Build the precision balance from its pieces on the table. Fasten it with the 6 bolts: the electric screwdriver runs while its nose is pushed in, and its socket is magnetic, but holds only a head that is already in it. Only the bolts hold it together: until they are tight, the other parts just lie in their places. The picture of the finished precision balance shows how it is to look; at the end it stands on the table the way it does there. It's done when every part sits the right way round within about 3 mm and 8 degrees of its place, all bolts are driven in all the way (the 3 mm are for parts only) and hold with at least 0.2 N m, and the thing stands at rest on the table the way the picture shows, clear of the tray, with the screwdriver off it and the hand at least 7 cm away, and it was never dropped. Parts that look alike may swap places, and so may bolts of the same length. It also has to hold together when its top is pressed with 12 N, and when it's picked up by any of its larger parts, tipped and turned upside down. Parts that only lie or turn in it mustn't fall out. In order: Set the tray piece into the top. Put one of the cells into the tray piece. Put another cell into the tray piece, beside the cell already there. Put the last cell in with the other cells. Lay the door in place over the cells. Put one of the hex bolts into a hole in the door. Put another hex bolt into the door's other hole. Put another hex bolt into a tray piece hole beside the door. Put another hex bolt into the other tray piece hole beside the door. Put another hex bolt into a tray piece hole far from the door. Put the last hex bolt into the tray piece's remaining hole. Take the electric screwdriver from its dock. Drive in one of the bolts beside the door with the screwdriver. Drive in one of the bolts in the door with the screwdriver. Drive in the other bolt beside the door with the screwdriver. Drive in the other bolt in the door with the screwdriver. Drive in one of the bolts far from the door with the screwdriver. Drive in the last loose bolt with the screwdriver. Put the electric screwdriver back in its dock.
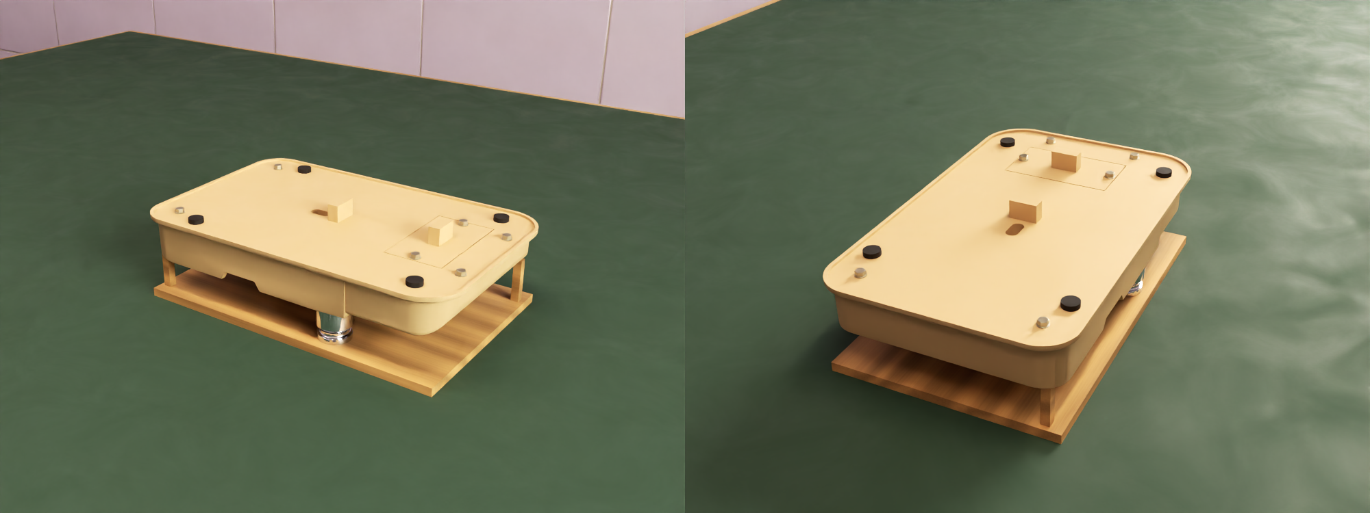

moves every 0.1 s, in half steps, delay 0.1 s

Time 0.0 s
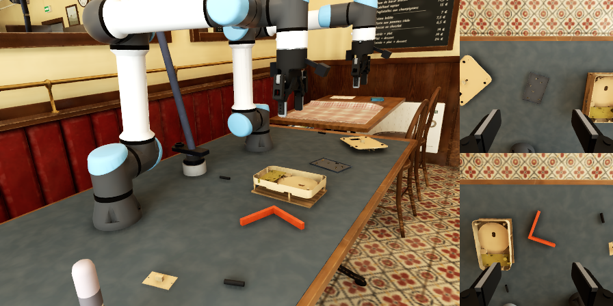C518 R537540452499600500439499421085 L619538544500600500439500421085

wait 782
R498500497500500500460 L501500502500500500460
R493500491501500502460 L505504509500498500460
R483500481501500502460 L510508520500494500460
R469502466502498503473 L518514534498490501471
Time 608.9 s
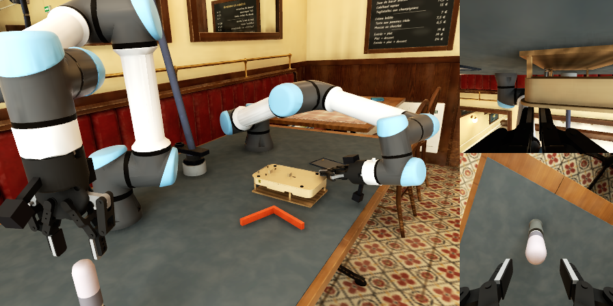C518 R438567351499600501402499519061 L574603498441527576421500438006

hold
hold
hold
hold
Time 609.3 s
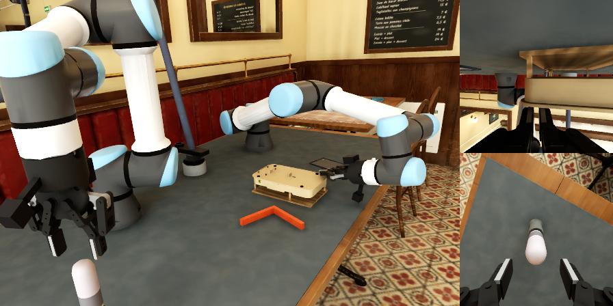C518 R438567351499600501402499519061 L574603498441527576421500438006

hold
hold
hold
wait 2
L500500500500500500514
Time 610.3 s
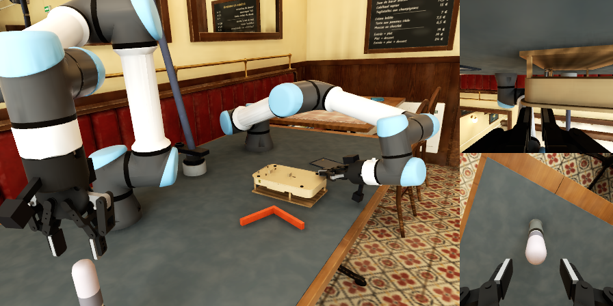C518 R438567351499600501402499519061 L574603498441527576421500438011

L501474507498500497500
L503468518494502495500
L513476540483502488500
L520496565474504480500
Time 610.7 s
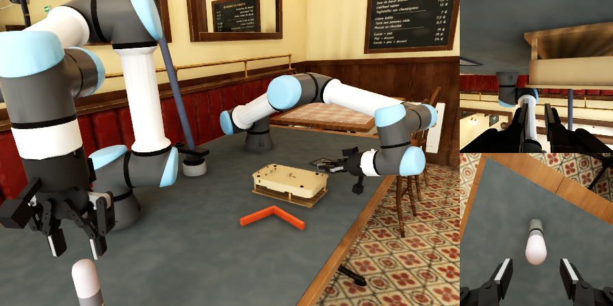C518 R438567351499600501402499519061 L575597501442531575421500439022

L524506583468504474500
R500500500 L524514590464504473500
L524512590461506472500
L524512590460506471500
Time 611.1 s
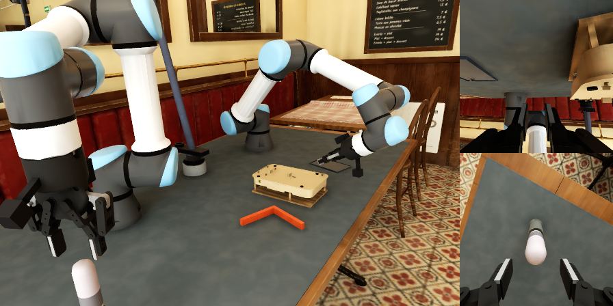C518 R438567351500600501402499519061 L580599519451557566419500441022

L525512592460506471500
L525512592461506472500
L524512590462506471500
L524510590461506472500
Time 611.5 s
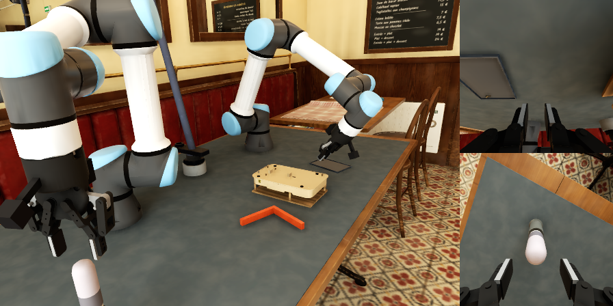C518 R438567351500600501402499519061 L585603540467581548417500444022

L526512589461506472500
L528514589461506472500
L526516589462506474500
L522514587462506474500
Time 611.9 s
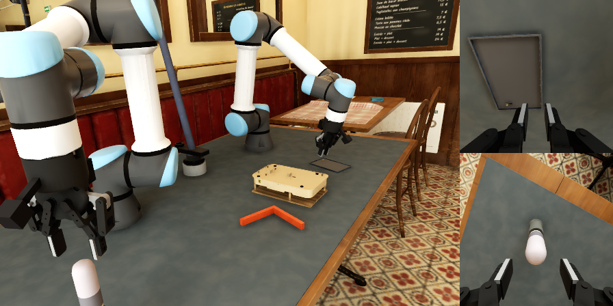C518 R438567351500600501402499519061 L591606559485596523415500447022

L519514574467504477500
L517518558475504484500
L511520534485502491500
L505520514
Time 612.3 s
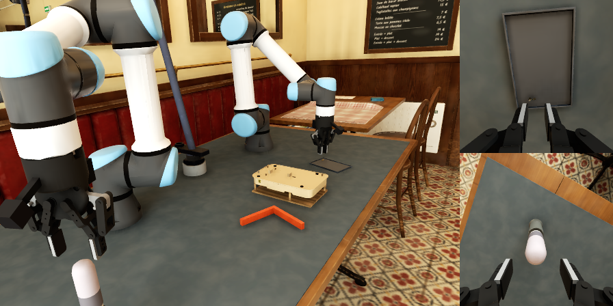C518 R438567351500600501402499519061 L595610574499600501414500449022

L504514502500500497500
hold
L500500500
R500500500
hold
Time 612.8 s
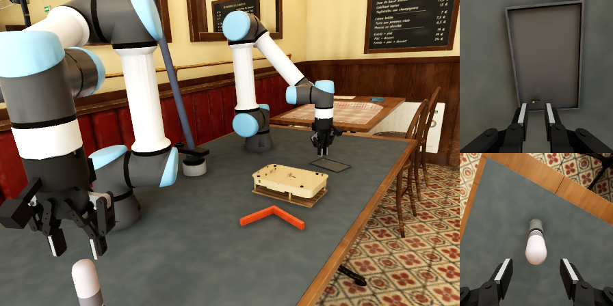C518 R438567351499600501402499519061 L595612575501600500414501449022

hold
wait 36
L500500500500500500494
L502508499498504501500
L503516500498506501500
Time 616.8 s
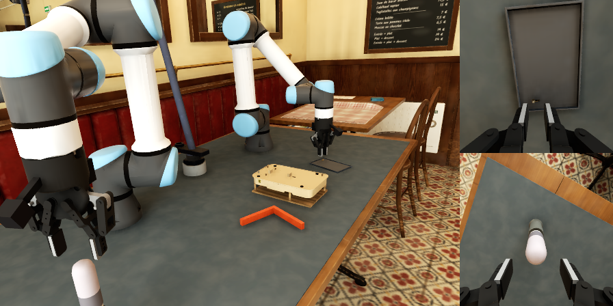C518 R438567351499600501402499519061 L595612575501600500414501450015

L501520502500504500500
L502520499500504500500
L500520500
L500516500
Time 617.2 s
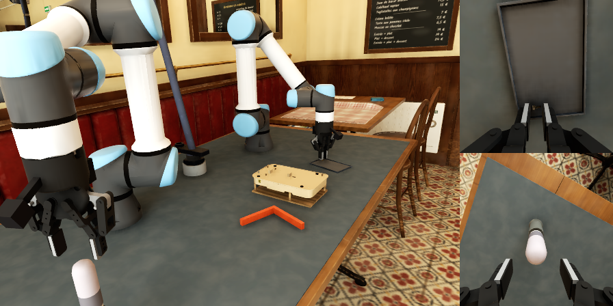C518 R438567351499600501402499519061 L596616575500600500412500453016

L500510500
L500504500500500500484
hold
hold
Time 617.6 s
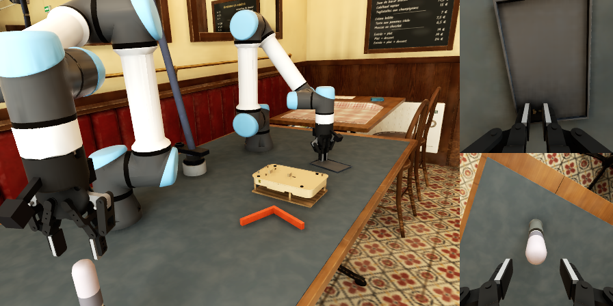C518 R438567351499600501402499519061 L596618575500600500412500453011

hold
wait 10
L498502497
L496500495
L497500492
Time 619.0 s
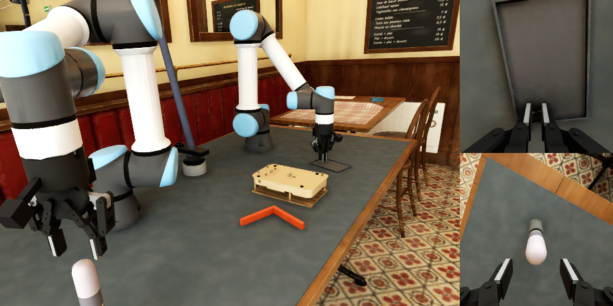C518 R438567351499600501402499519061 L595618574500600500412500453011

L499498493500500500515
L499498496500500500507
hold
hold
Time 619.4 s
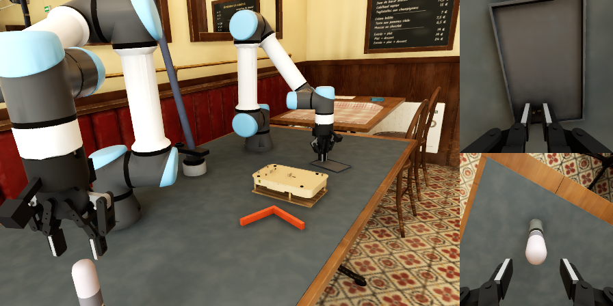C518 R438567351499600501402499519061 L595618573500600500412500453019

hold
L500494500
L502486499500500500504
L502482499500512500500
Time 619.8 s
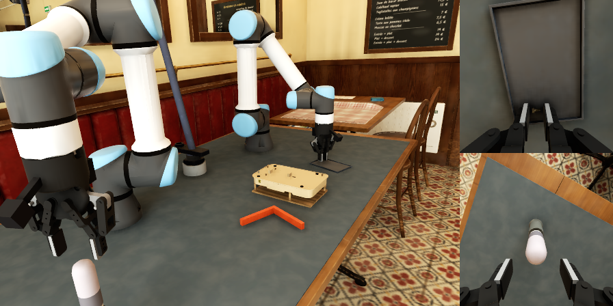C518 R438567351499600501402499519061 L595617573500600500412500453018

L503484500500530500500
L504488502500544500500
L501494502500552500500
L501496502500558500500
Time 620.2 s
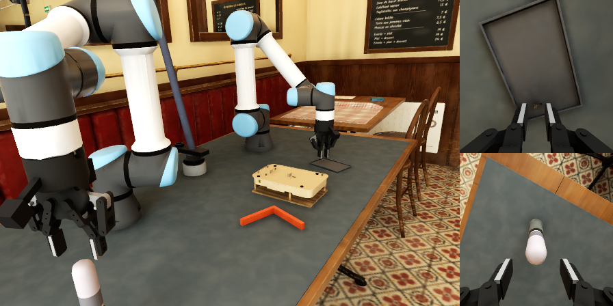C518 R438567351499600501402499519061 L596614573500600500403500476022

L504498502500558500500
L505498504500558500500
L504498502500558500500
L504496502500556500500
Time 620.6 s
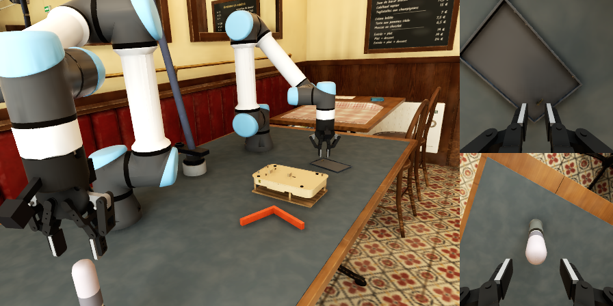C518 R438567351499600501402499519061 L596613574500600500402500520022

L504496502500556500500
L504496502500556500500
L504496502500558500500
L503498500500556500500
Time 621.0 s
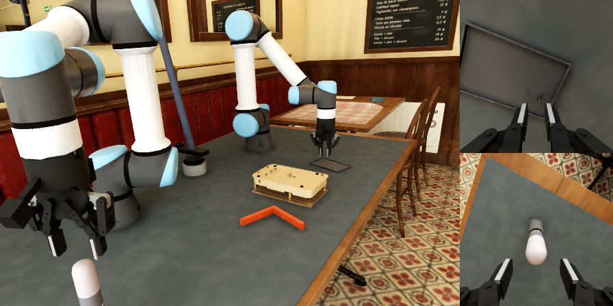C518 R438567351499600501402499519061 L597612574500600500420500560022

L503498500500556500500
L503498500500548500500
L501498502500534500500
L501498502500518500500
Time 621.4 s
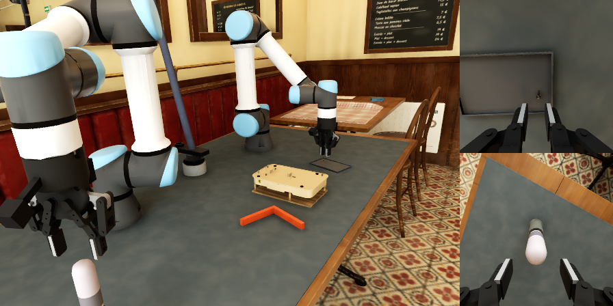C518 R438567351499600501402499519061 L598612574500600500448500586022

hold
L500500500
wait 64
L500502500500500500488
L498508501502500499500
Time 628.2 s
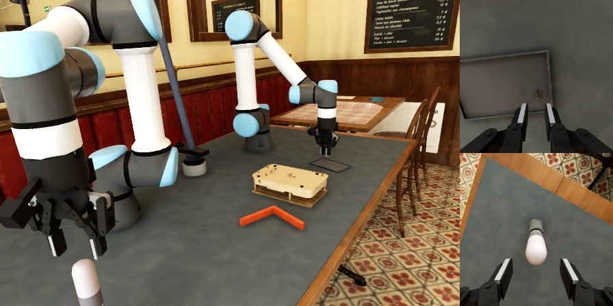C518 R438567351499600501402499519061 L598612574500600500452500588022

L498516501500498497500
L500520503
L500522503500498500500
L498520501
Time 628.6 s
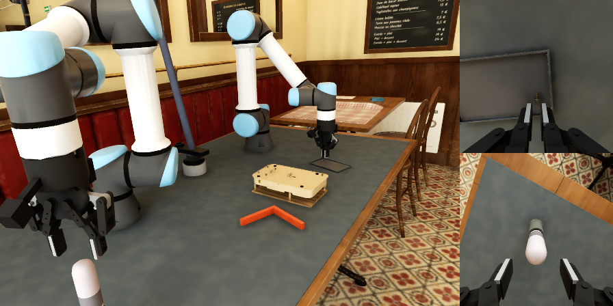C518 R438567351499600501402499519061 L598615575501600500452500588010

L500516500
L500510500
L500504500500500500490
hold
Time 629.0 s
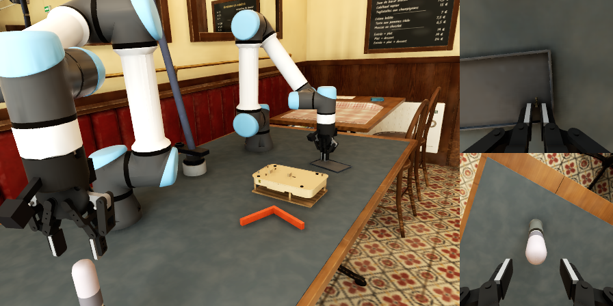C518 R438567351499600501402499519061 L597618575500600501451500587010

hold
hold
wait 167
L500494500
L499486498
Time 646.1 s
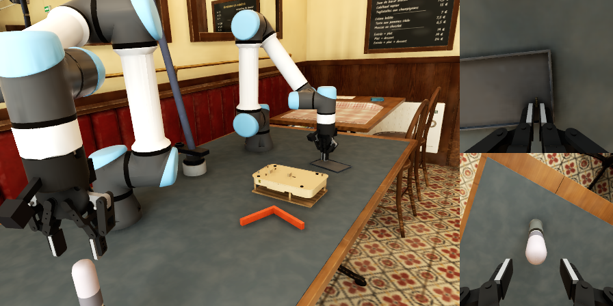C518 R438567351499600501402499519061 L597618575500600501451500587006

L497470492500498497500
L492458483504498495500
L485452461509498488500
L475454438511494481500
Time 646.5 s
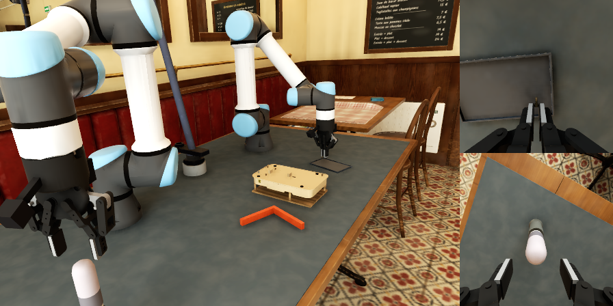C518 R438567351499600501402499519061 L597612573503600502450500587006

L470456425513492477500
L468458419514494476500
L466460420516494478500
L465458419516492478500
